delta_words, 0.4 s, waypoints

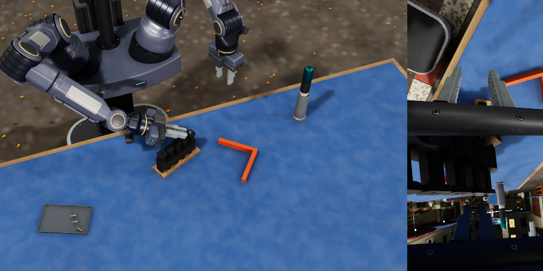R -50 1356 1131, 89 44 14, -14 -2 99, 8. L 85 1297 1321, 0 100 0, 70 0 -71, 38. Base. Camera 1469, 1 77 64, 100 -1 0

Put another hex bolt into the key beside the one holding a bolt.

R right 1 down 3 close 8 L right 0 tipaway 0 B500500500
